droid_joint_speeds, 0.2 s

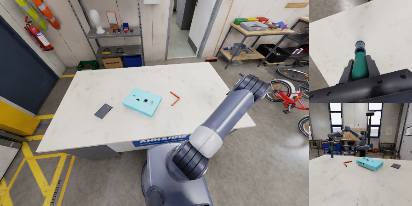R joints 53 70 39 0 71 -53, 448 -508 171, -1 1 -100, -1 100 1, 31. Torso joints 586. Base. Head -6 54. Camera 14 144 843, 58 -6 -81, -10 -99 0

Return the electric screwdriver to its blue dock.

[0.00, 0.05, -0.03, 0.00, -0.01, 0.00, 0.99, 0.000, 0.000, 0.000, 0.00, 0.00, 0.00]
